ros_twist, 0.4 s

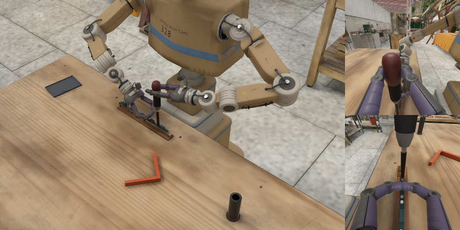R 372 94 57, 0 86 -50, 100 0 0, 0, tips 0 -6 130, 0 4 130. L 355 116 220, 14 -98 -12, -99 -14 3, 14, tips 0 -7 151, 0 -38 157. Base. Camera 1220 992 1178, -55 -50 -67, -67 74 -1

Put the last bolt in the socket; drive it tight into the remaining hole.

right_twist: {linear: {x: 0.000, y: 0.000, z: 0.000}, angular: {x: 0.00, y: 0.00, z: 0.00}}
right_gripper: {position: 0.000}
right_thumb: {thumb_x: 0.000, thumb_y: 0.000, thumb_z: 0.000}
right_index: {index_x: 0.000, index_y: 0.000, index_z: 0.000}
left_twist: {linear: {x: 0.003, y: 0.090, z: 0.007}, angular: {x: -0.51, y: -0.01, z: 0.00}}
left_gripper: {position: 0.000}
left_thumb: {thumb_x: 0.000, thumb_y: -0.001, thumb_z: -0.002}
left_index: {index_x: 0.000, index_y: 0.000, index_z: 0.000}
cmd_vel: {linear: {x: 0.000, y: 0.000}, angular: {z: 0.000}}
